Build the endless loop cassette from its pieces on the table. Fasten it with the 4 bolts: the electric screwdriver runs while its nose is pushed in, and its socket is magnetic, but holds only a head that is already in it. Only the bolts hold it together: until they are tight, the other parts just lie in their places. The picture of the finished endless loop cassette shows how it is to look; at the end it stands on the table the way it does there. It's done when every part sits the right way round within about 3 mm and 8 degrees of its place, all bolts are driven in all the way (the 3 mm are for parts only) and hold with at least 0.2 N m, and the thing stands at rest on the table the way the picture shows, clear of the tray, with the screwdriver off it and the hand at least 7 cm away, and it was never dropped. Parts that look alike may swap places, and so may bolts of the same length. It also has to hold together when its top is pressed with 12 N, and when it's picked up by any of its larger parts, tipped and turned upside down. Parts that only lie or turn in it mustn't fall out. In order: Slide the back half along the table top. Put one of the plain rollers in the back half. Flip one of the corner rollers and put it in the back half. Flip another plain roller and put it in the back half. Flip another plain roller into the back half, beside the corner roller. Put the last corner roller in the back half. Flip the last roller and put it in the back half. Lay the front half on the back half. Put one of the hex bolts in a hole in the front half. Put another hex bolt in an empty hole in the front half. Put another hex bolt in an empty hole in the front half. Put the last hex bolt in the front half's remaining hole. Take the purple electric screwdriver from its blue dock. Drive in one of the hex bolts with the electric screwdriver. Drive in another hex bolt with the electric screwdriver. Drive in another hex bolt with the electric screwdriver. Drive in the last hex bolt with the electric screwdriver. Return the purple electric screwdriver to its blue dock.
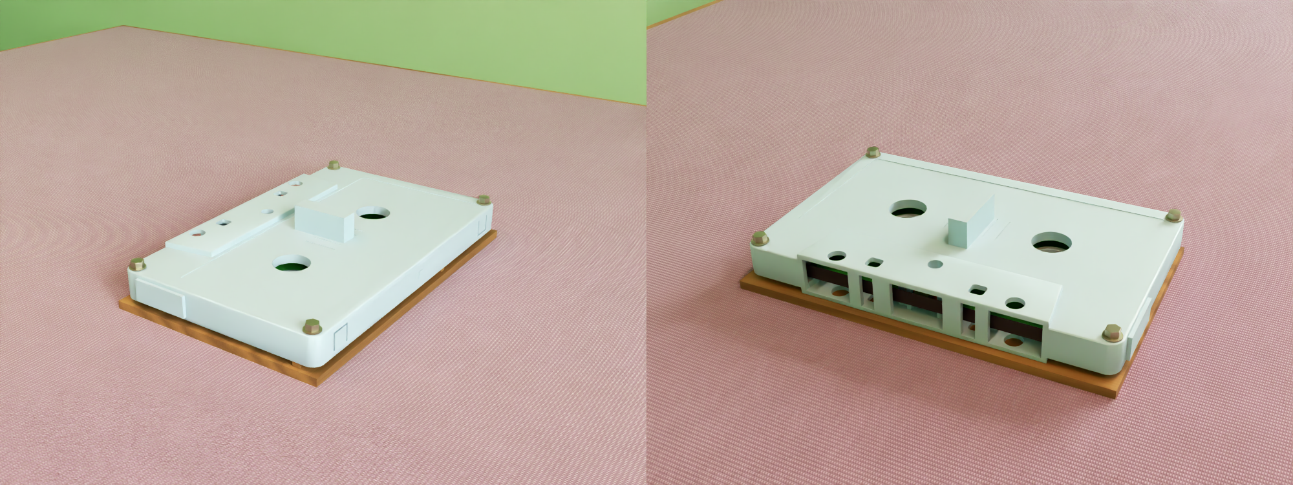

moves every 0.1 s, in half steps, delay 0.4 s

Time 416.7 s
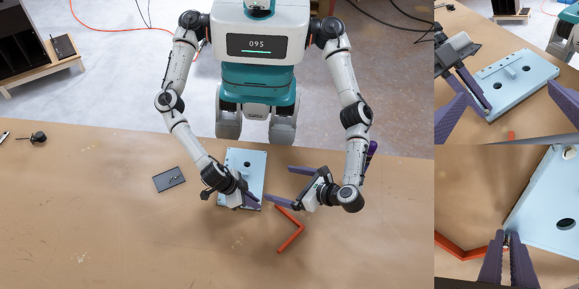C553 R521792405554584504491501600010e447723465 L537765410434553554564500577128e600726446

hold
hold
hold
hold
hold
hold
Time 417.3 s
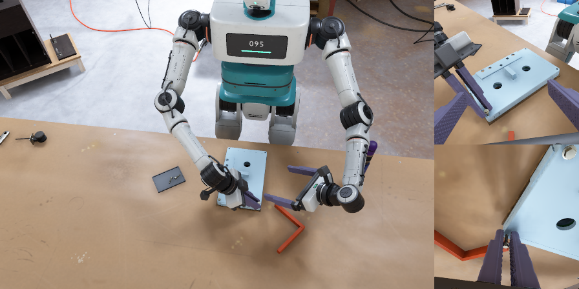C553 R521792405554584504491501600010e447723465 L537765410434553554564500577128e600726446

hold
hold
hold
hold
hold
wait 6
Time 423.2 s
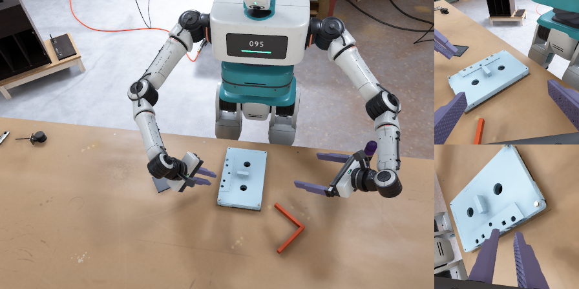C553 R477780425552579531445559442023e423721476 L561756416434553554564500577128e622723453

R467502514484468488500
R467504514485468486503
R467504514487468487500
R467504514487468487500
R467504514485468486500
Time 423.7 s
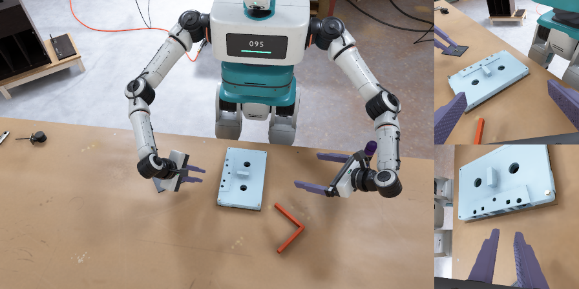C553 R468781429551578536473554420023e420721479 L561756416434553554564500577128e622723453

R468504517485468486500
R468504517485468486495
R469504516485468486500
R467504514487470487500
R466504516488470485500
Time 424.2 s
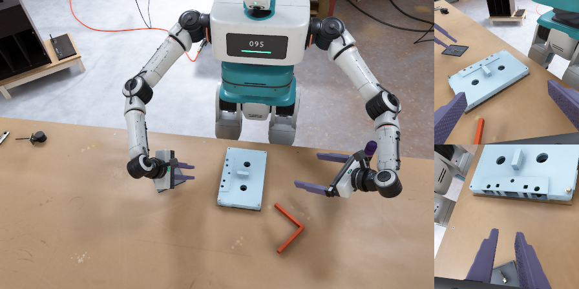C553 R459782433550577540505544410026e418721481 L561756416434553554564500577128e622723453

R466504516486468484500
R470504514486468484500
R473506513486470484500
R476512511486470484500
R484522506486468484500
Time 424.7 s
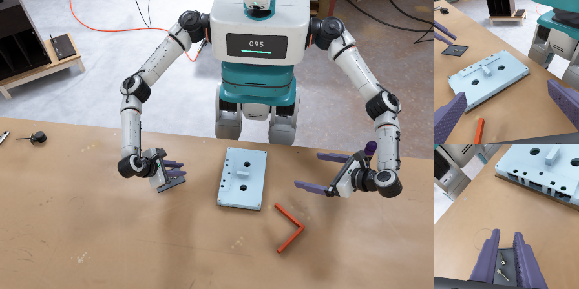C553 R450783437548576544537528412021e416721483 L561756416434553554564500577128e622723453

R493530503487470482500
R497532501488472485500
R497532501490478489500
R500528500494486491500
R500524500496492495500
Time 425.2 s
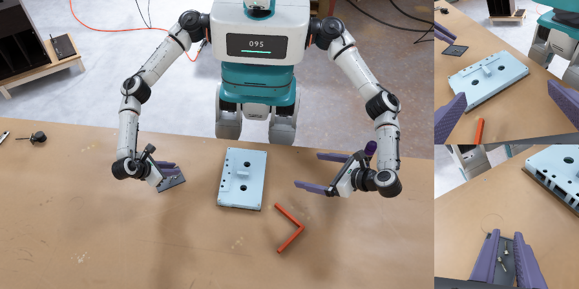C553 R446788439547574548564509424021e417723482 L561756416434553554564500577128e622723453

hold
hold
hold
hold
R500500500
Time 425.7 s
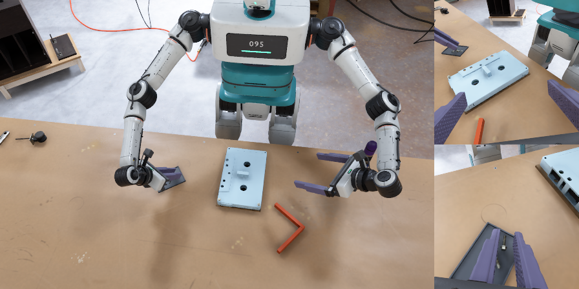C553 R446794440546573550573500432021e421725479 L561756416434553554564500577128e622723453

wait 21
R500500500500500500495
R500504500
R501508503
R501510503500502500505
R501510503
R500512500
R500512500
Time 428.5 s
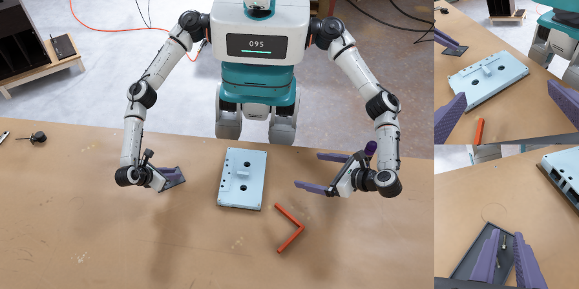C553 R446795440546574550573501432016e421725480 L561756416434553554564500577128e622723453

R502512501
R501510503
R500508500
hold
R501504498
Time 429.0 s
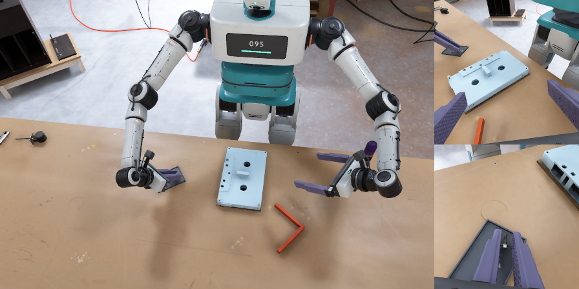C553 R446798440546574549573501431016e422726480 L561756416434553554564500577128e622723453

R500504500
hold
R499502502
R499502502500500500483
hold
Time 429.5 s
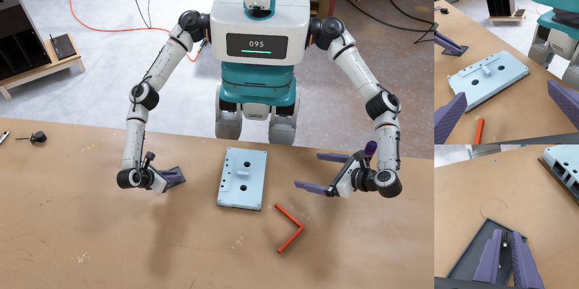C553 R446799440546574549573501431016e423727479 L561756416434553554564500577128e622723453

hold
hold
R500500500
hold
hold
hold
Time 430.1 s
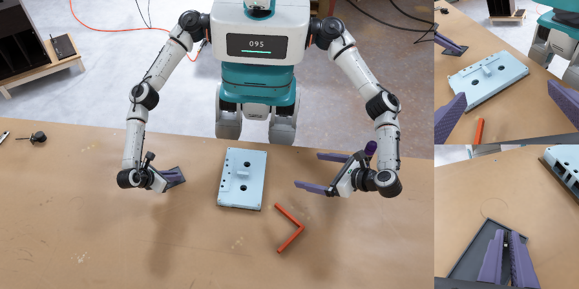C553 R446799440546574549573501431010e423727479 L561756416434553554564500577128e622723453

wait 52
R500494500498500499500 L494502501500498500500
R501476498495496497500 L480510501500492500500
R501458498490492494500 L465518503500486500500
R501446498481488488500 L450524504500480500500
R503442499477484483500 L443526504500478500500
R509446501476482482500 L446522503500478500500
R521458501475480484500 L455518504500480500500
R537474509474480486500 L466514505499484502500
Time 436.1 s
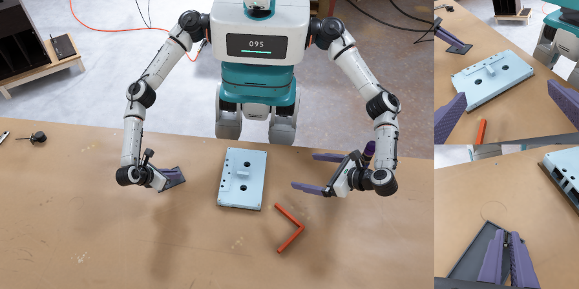C553 R446793440546575547575494435010e416724484 L555759417431553549558500582128e624727456

R548486514474480486500 L479510503499490502500
R556494517474480486500 L490504501
R559498516474480486500
R561498516473480487500
R561496516471480489500 L500500500
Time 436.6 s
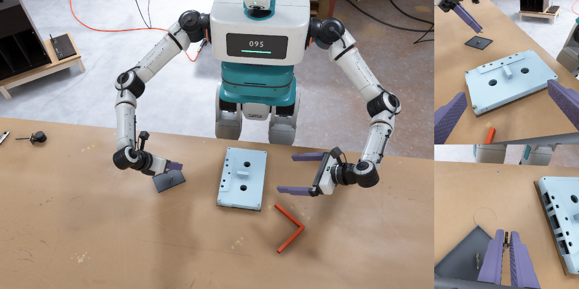C553 R452782441550579536583469454010e408723493 L543764418423553536543501590128e628732461

R561496516471480489500
R560496514471480489500
R560496514470478491500
R560496517470478491500
R560498517472480492500
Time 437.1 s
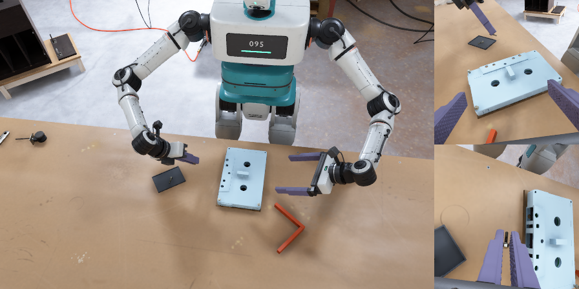C553 R469781445552581525585451481010e404726500 L542764418423553535542501591128e628732461

R559498516471480493500
R560498517470478495500
R560498517470478495500
R560498517472478496500
R560496517472478496500
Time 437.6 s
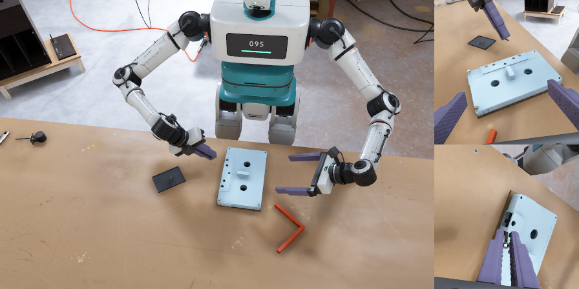C553 R485779450555582513582444513010e404729504 L542764418423553535542501591128e628732461

R561496516471480498500
R561496516471480498500
R559496516469478499500
R559496516469478499500
R560494517469480499500
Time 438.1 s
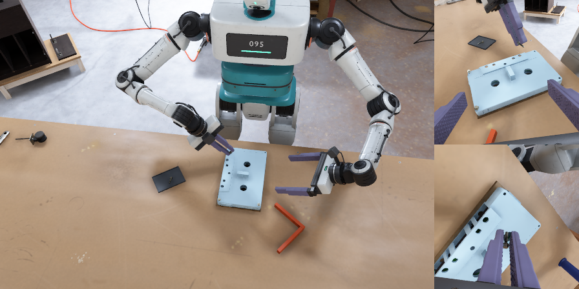C553 R502779455556583501574449545010e406732503 L542764418423553535542501591128e628732461

R560494517470480502500
R560496517469480504500
R555500514469480504500
R547508511471480505500
R535520508472480503500
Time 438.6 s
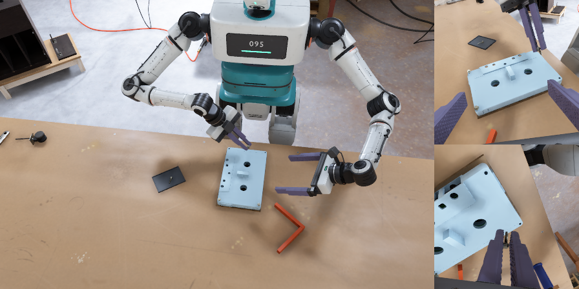C553 R518778460557581489562466571010e413738498 L542764418423553535542501591128e628732461

R518534502473482504500
R504542500478484505500e495498504
R500540500486490503500e489484495
R498530499493496503500e492484495
R499516502497498501500
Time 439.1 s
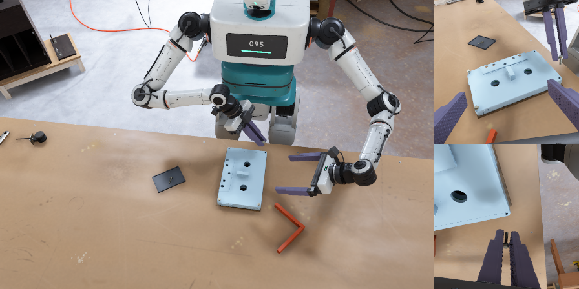C553 R531781463557579477548491587010e420743495 L542764418423553535542501591128e628732461

R500504500
hold
hold
hold
hold
